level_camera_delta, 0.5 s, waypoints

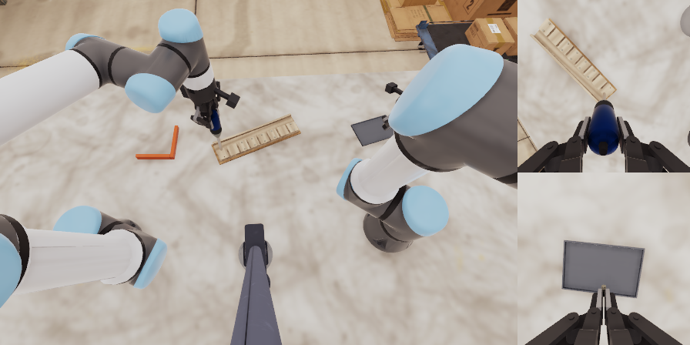R 450 769 528, -8 100 5, 91 5 41, 2. L -134 622 454, 5 100 0, -34 2 -94, 36. Camera 841, 0 91 41, 100 0 0

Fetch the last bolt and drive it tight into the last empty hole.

R399478475516463525498 L500503500500500500490
